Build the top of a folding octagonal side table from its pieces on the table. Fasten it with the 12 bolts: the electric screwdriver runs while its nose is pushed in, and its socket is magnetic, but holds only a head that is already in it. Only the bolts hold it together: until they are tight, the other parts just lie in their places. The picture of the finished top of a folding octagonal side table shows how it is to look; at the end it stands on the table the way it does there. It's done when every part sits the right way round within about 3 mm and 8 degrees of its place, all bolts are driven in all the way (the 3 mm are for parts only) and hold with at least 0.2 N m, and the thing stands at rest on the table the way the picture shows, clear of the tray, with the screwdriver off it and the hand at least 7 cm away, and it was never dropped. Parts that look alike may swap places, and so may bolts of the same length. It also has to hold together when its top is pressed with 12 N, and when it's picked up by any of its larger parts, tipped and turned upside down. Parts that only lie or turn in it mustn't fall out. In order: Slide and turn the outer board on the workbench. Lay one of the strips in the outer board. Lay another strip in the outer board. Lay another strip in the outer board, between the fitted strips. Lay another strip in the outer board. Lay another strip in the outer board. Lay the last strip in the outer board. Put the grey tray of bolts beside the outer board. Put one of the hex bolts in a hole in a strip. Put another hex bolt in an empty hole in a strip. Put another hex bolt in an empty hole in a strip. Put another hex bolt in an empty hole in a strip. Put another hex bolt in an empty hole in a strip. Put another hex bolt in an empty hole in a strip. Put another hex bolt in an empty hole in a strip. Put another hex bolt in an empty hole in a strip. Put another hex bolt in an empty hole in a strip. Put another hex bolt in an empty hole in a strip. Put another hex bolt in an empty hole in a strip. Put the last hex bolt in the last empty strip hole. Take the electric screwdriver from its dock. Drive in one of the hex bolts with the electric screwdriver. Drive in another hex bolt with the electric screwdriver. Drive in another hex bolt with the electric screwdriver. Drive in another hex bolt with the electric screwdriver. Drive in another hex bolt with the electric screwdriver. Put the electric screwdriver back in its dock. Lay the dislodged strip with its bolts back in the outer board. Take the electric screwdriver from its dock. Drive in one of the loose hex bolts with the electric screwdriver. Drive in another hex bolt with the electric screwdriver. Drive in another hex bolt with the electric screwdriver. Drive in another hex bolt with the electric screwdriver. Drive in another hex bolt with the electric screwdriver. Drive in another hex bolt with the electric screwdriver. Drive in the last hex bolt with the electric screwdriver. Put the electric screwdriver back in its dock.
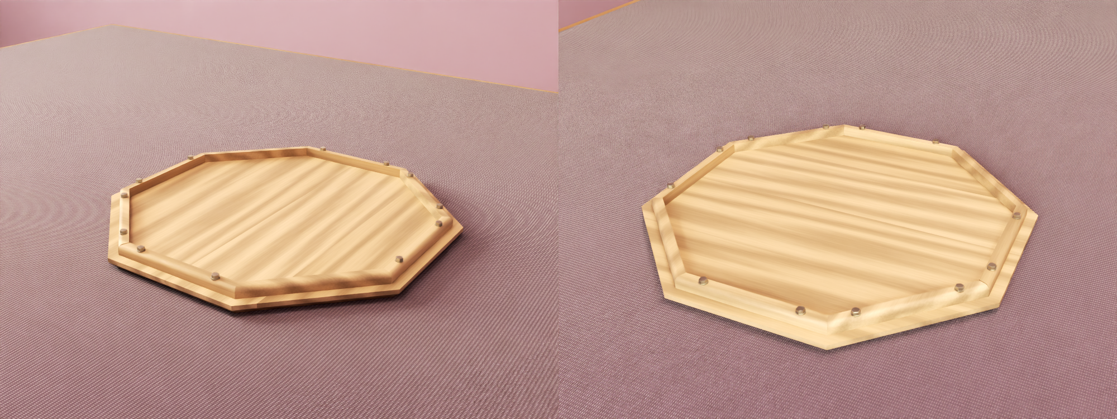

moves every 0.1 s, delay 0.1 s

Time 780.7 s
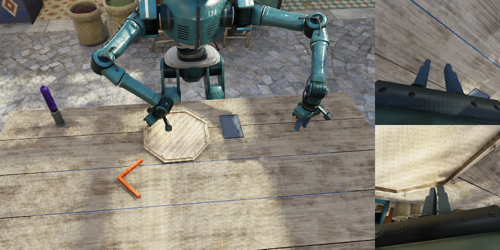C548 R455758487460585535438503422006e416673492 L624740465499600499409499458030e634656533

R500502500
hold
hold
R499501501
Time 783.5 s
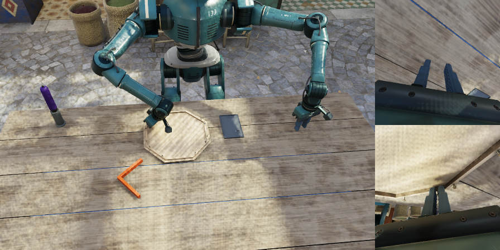C548 R455760487460585535438503422006e416674492 L625740465499600499409499458030e634656533

hold
hold
hold
hold
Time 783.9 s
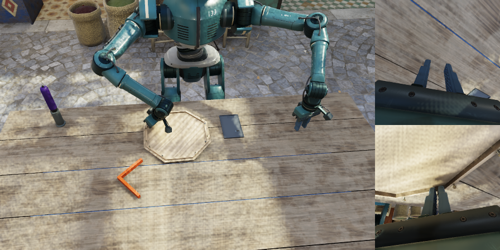C548 R455760487460585535438503422006e416674492 L625740465499600499409499458030e634656533

hold
hold
hold
hold
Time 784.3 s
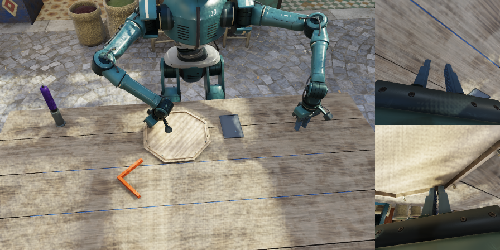C548 R455760487460585535438503422006e416674492 L625740465499600499409499458030e634656533

hold
hold
hold
hold
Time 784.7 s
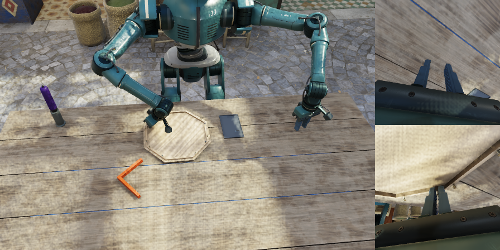C548 R455760487460585535438503422006e416674492 L625740465499600499409499458030e634656533

hold
hold
hold
hold
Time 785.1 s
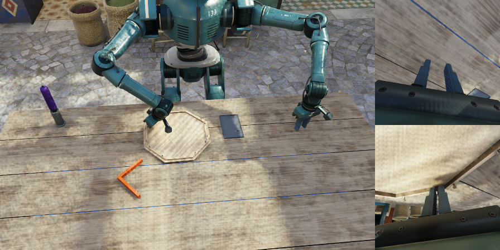C548 R455760487460585535438503422006e416674492 L625740465499600499409499458030e634656533

hold
hold
hold
hold
R500500500500500500514
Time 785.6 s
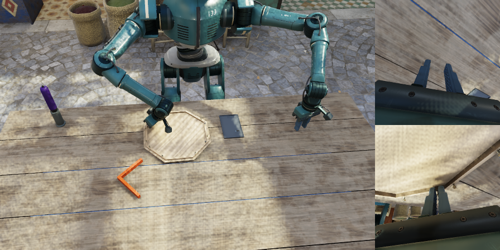C548 R455760487460585535438503422006e416674492 L625740465499600499409499458030e634656533

R500500500500500500507
hold
hold
R500498500
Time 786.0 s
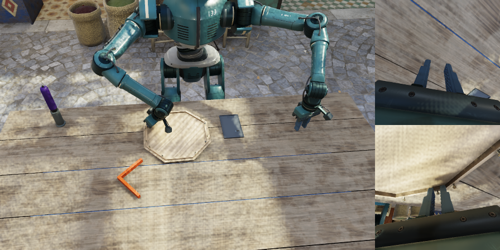C548 R455760487460585535438503422013e416674492 L625740465499600499409499458030e634656533

R501493500
R506487499500499498500
R514481497500498495500
R526483496501496490500e504490497
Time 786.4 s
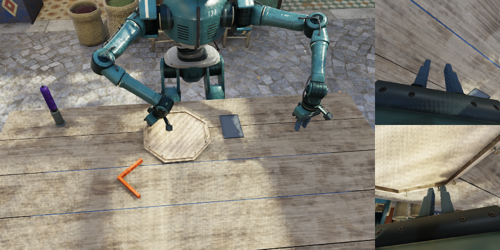C548 R459754486464587534440506420013e416672492 L624740465499600499409499458030e634656533

R540491497502494483500
R551498497502492478511
R557500498501491476500
R558499497500491476500
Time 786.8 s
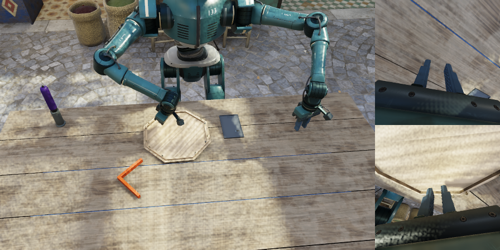C548 R481753485488593533455525414024e419672490 L625740465499600499409499458030e634655533

R558499497499490476500
R557499496498490476500
R557499497497491476500
R557498496495491476500
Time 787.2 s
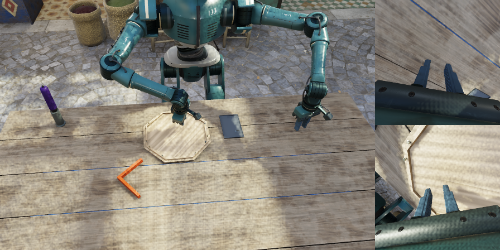C548 R502752484512594531475533409024e425678489 L625740465499600499409499458030e634655533

R557498496494491476500e514513498
R557498497493491476500
R556498497492492476500
R556497497491492476500
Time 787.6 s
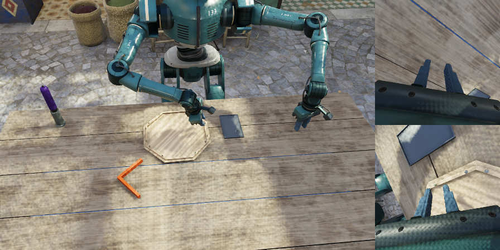C548 R529750483543587525500528404024e432685488 L625740465499600499409499458030e634655533

R556497496490492477500
R557496496489493477500
R556497495488494478500
R550501495488495480500
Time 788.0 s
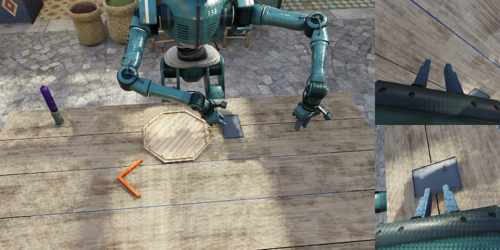C548 R552749481566573518517509402024e441694490 L625740465500600499409499458030e634655533

R541506497490495483500
R527512498494497489500
R512516499497499495500
R503515499
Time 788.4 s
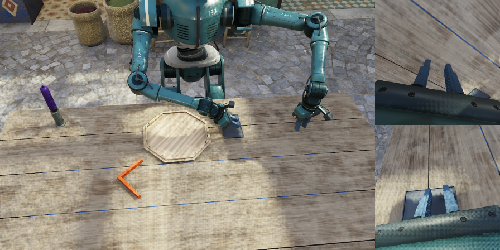C548 R562753480574565516521499402024e449701493 L625740465499600499409499458030e634655533

R500511499
R500506500
hold
hold
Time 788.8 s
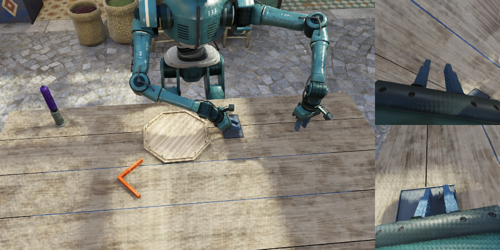C548 R562756480574565516521499402024e449703494 L625740465499600499409499458030e634655533

hold
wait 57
R500501500500500500487
R500505500
R500509500
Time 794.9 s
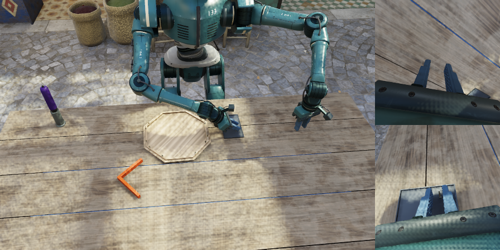C548 R562756480574565516521499402011e450703494 L625740465499600499409499458030e634655533

R500512500
R500512499
R499510500
R500506500
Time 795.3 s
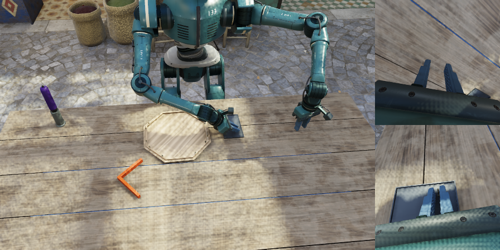C548 R562761480574565516521499402011e451706496 L625740465499600499409499458030e634655533

R500504500
hold
hold
R500500500500500500489
hold
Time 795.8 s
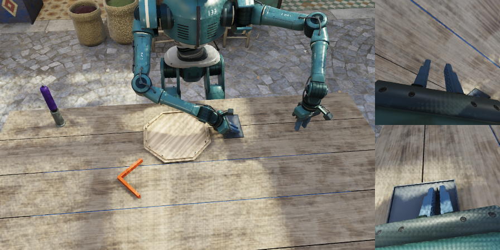C548 R562762480574565516521499402011e451706496 L625740465499600499409499458030e634655533

hold
hold
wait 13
R500499500
R500495500
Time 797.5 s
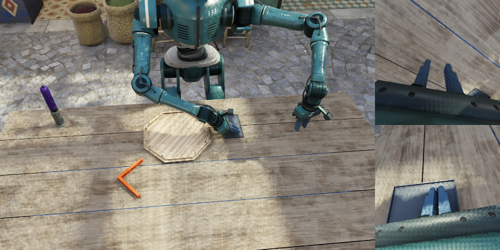C548 R562762480574565516521499402006e451706496 L625740465499600499409499458030e634655533

R498490501502501501500
R493485503507505503500
R487483505513510506500
R480486508520515509500
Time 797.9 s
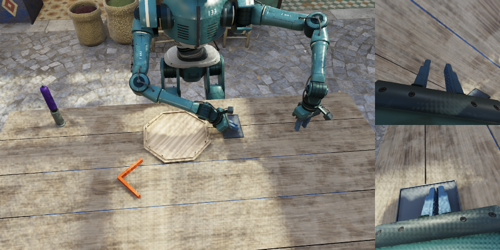C548 R559756481573566516514509401006e447702494 L625740465499600499409499458030e634655533

R475491511524518511500
R472494513526520513500e479485495
R471495513527521513500
R472496513526522514500
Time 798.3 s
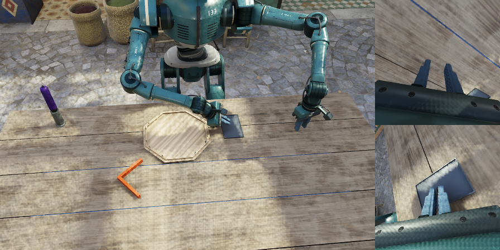C548 R546753487566572523477547415006e438697492 L625740465499600499409499458030e634655533

R472498513525522514500
R473498512524523515500
R472499513524523515500
R472499514523523516500
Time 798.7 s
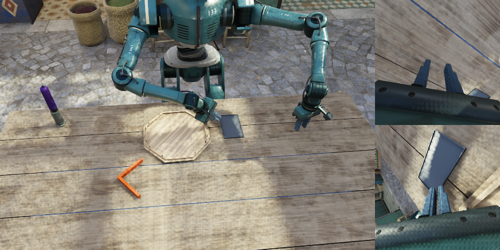C548 R534753492558576528442563448006e431693492 L625740465499600499409499458030e634655533

R472497513523524516500
R473496513522524517500
R472497513521524517500
R472496512520525518500e485486500
